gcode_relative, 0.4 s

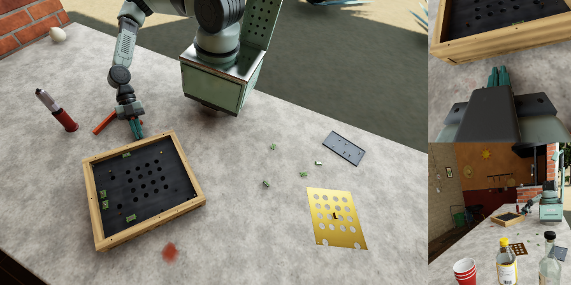R 331 -181 18, 51 60 -62, 77 -64 1, 6. Camera 604 231 644, -51 -19 -84, -44 89 6

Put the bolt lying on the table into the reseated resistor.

G91 G1 X3.1 Y1.2 Z36.7 A-1.4 B1.5 C0.0 S0.2
